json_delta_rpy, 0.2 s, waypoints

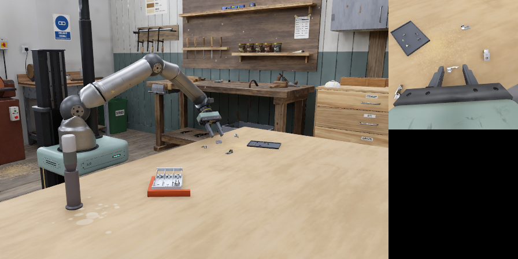R 345 570 43, 66 -26 -70, -36 -93 1, 46. Base. Camera 1280 -787 430, -61 77 -22, 78 62 0

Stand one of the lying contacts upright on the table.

{"arm": {"position": {"x": 0.0, "y": 0.0, "z": -2.0}, "rotation": {"roll": 0.2, "pitch": 0.3, "yaw": -0.8}}, "base": {"forward": 0.0, "left": -0.2, "turn_left": 0.0}}
